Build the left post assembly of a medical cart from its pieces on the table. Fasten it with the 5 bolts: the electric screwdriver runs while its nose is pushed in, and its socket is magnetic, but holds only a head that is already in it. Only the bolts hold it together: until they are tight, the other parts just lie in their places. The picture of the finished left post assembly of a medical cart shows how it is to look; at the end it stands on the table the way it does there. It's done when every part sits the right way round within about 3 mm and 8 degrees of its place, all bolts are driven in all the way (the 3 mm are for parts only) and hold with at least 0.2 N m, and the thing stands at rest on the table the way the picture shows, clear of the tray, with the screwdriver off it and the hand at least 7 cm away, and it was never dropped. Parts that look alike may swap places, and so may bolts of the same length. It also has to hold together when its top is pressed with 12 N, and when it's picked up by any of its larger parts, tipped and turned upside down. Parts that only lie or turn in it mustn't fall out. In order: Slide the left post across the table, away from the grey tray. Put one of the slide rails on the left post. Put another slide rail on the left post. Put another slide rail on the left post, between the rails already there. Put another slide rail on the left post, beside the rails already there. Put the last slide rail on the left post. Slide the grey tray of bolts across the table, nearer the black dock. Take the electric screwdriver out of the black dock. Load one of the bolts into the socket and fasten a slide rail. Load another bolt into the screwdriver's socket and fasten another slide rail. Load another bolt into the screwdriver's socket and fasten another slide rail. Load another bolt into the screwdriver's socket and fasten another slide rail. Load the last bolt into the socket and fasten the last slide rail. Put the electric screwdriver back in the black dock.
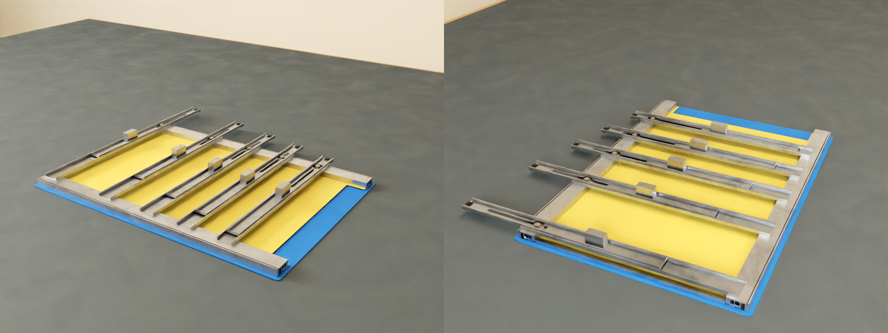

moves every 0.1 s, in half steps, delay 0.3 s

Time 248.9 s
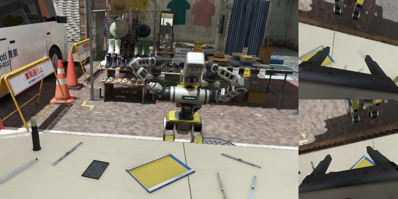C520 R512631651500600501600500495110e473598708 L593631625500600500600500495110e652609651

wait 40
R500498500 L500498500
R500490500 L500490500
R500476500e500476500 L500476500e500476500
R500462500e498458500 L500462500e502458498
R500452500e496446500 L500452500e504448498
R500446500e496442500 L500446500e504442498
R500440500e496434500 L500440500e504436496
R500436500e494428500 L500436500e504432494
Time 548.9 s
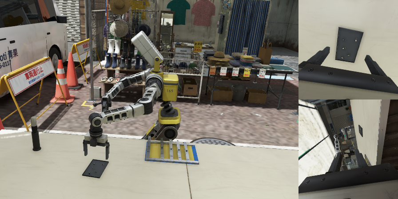C520 R425670665507500400501600500040e449654785 L434693548500600501598500480110e495628585

L500534498
L500522498
L500514498
L500510500
hold
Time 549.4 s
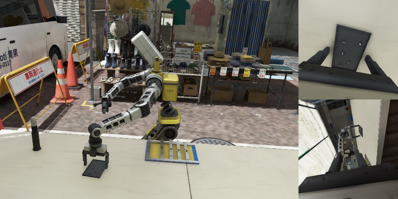C520 R425670665507500400501600500040e449654785 L434705547500600500599500483110e492632586

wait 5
L500502500
L500504500
L500508498
L502508498
L502506500
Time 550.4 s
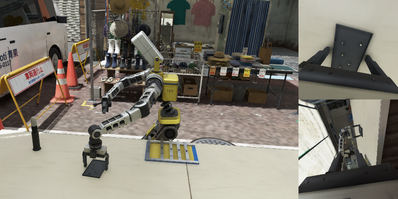C520 R425670665507500400501600500040e449654785 L434706547500600500599500483110e491633586

L500508500
L500512500
L500500500
hold
hold
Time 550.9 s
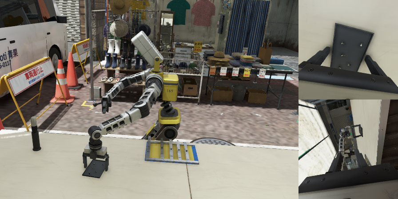C520 R425670666507500400501600500040e449654785 L434707547500600500599500483110e491634586

hold
hold
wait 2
L500500500500500500460
L500500500500500500460
L500500500500500500460
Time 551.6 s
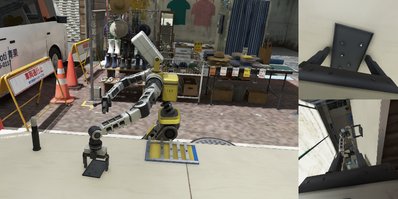C520 R425670665507500400501600500040e449654785 L434707547500600500599500483110e491633586

L500500500500500500490
L500500500500500500490
L500500500500500500490
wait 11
L500500502500498500500
L500500504500496500500
L500500514500490500500
L497500524500482500500
L495500536502476500500
L494500548502470500500
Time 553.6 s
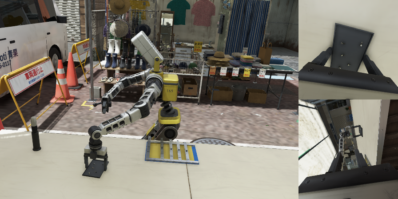C520 R425670665507500400501600500040e449654785 L434707547500600500599500485096e492633586

L492500552502466502500
L492500554502466500500
L490500550502464502500
L492498552502464500500
L494500552502464500500
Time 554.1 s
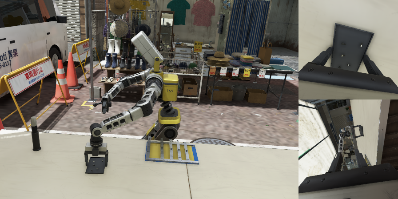C520 R425670665507500400501600500040e449654785 L433707556500600499599500510096e496630585

L494500552502464502500
L490500554502464502500
L486500554502464502500
L488500554502464502500
L490498552502464500500
